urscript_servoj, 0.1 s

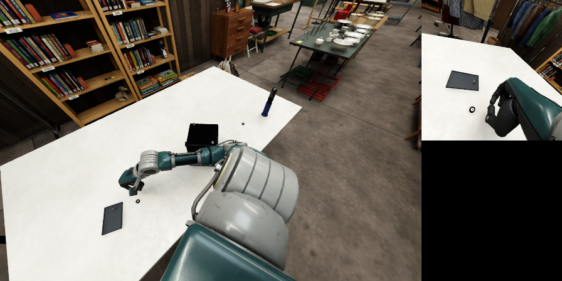R joints 11 41 -31 112 36 -55 22, 484 -110 84, 1 20 -98, 94 34 8, 0, tips 18 37 106, 19 53 108, 7 44 69, -10 41 61, -21 40 55. Torso joints 760. Base. Head -64 52. Camera 85 -71 714, 27 -55 -79, -90 -44 0
servoj([0.1876, 0.7074, -0.5407, 1.9482, 0.6250, -0.9519, 0.3857])
rq_move(255)
set_thumb([0.018, 0.037, 0.106])
set_index([0.019, 0.053, 0.108])
set_middle([0.007, 0.044, 0.069])
set_ring([-0.010, 0.041, 0.061])
set_little([-0.021, 0.040, 0.055])
set_torso([0.760])
set_base([0.000, 0.000, 0.0000])
set_head([-1.1142, 0.9089])

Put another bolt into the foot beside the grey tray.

servoj([0.2549, 0.7476, -0.5901, 1.8518, 0.9234, -0.8713, 0.1673])
set_thumb([0.018, 0.039, 0.106])
set_index([0.019, 0.052, 0.107])
set_ring([-0.010, 0.041, 0.060])
